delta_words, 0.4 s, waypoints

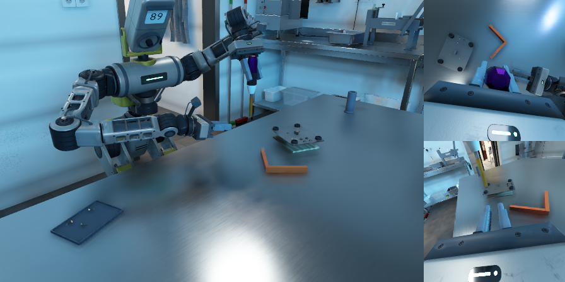R 46 408 1060, 88 18 44, 45 -1 -90, 16. L 140 252 1116, 27 86 -43, -85 0 -52, 32. Base. Camera 521, 0 40 92, 100 0 0

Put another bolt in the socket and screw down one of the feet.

R right 0 tipaway 0 L right 85 down 35 away 74 ccw 12 close 10 B500500500
